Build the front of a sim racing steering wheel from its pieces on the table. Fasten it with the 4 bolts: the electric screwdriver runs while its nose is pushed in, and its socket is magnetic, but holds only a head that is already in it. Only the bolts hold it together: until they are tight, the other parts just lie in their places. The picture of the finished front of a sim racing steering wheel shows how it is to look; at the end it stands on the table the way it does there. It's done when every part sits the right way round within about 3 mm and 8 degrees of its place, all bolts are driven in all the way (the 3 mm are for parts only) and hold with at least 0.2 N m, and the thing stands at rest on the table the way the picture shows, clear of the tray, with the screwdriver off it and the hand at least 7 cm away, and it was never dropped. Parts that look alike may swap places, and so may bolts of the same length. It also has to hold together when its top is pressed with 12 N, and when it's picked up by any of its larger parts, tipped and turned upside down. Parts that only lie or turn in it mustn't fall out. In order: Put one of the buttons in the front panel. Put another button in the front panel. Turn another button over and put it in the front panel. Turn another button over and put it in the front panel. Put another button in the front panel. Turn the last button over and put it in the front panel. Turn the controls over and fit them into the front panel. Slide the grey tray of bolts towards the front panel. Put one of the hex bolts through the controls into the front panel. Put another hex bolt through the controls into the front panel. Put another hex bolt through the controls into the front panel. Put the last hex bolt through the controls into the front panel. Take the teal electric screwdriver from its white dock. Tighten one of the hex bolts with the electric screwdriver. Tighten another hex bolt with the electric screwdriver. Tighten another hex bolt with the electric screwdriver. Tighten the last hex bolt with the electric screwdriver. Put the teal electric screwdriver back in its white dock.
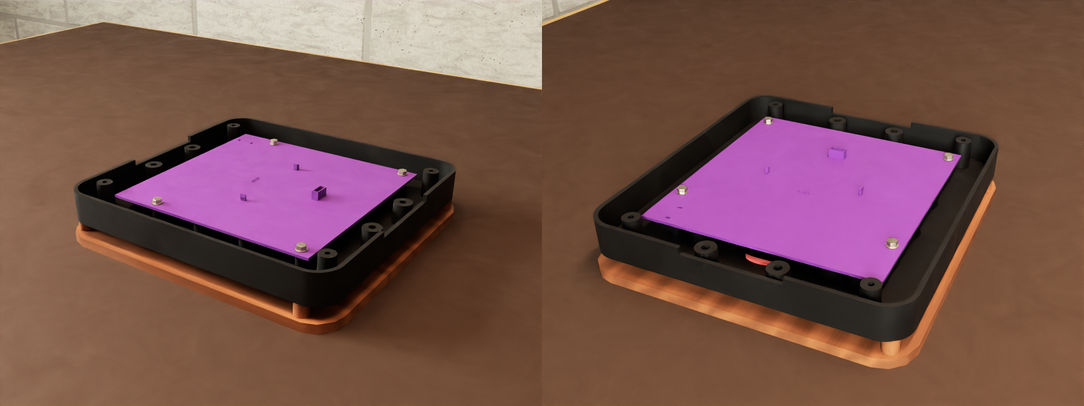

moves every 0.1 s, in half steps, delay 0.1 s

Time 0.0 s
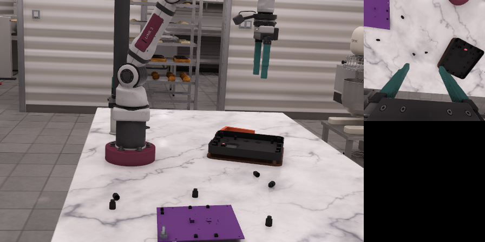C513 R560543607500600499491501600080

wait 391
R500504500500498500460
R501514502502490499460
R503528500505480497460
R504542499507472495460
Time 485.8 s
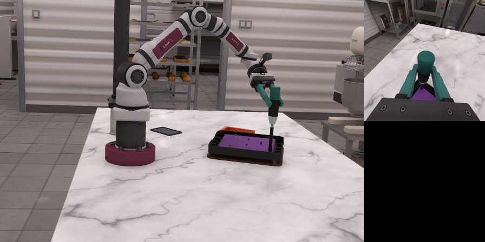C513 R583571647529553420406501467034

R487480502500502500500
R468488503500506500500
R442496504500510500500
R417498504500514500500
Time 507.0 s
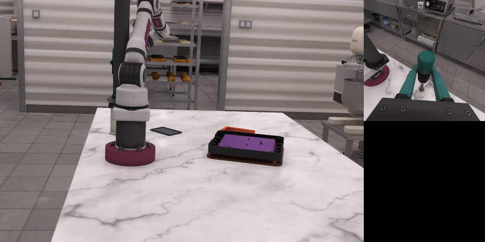C513 R435553723430553452444501583034

R500566500
R500580500
R501584502
R503574500
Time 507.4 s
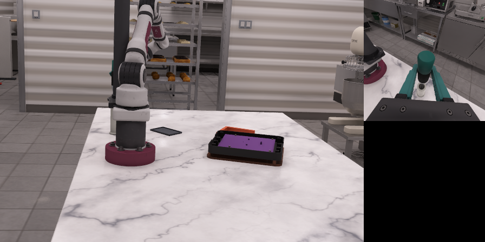C513 R435566723430552452444501583034

R503554500
R500534500
R500520500
R500512500
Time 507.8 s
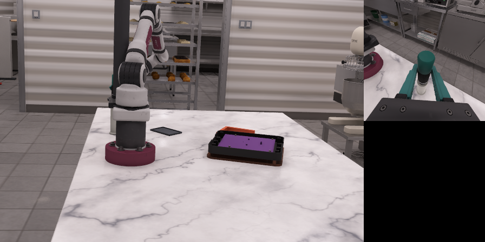C513 R435578723430553452444501583034

hold
hold
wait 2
R500500500501500502520
hold
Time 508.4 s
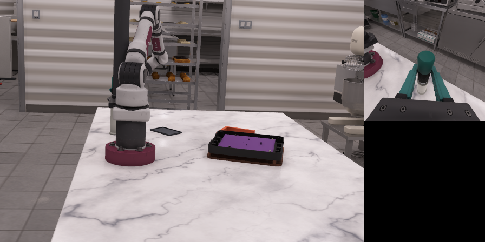C513 R435580723430553452444501583034

hold
hold
hold
hold
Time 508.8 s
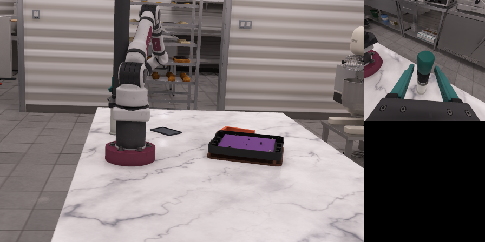C513 R435580723430553452444501583054

R501498502
R509494506
R518486512
R530478518
R535474522
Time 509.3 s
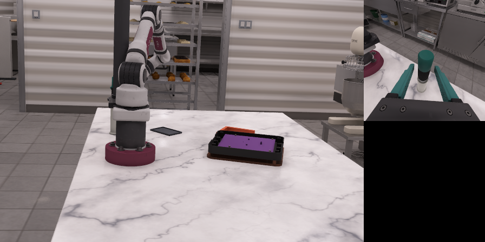C513 R437578725430553452444501583054

R529478521
R522484517
R511490509
hold
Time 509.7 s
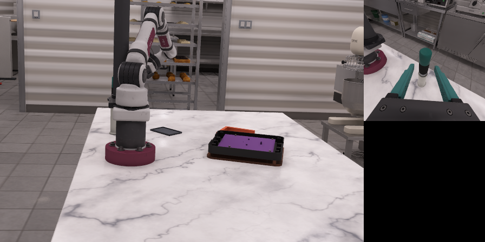C513 R443574729430553452444501583054

hold
hold
hold
hold
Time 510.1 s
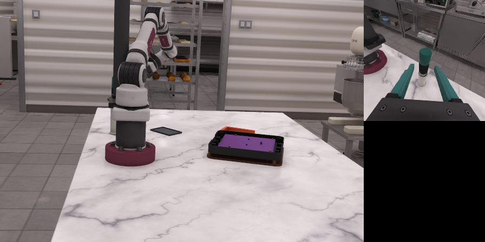C513 R443573729430553452444501583054

hold
hold
hold
hold
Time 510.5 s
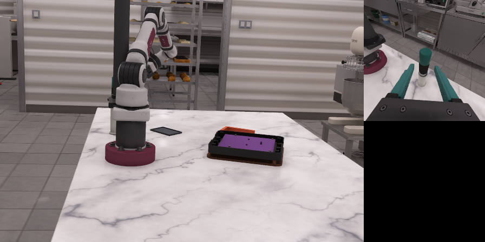C513 R443573729430553452444501583054

done
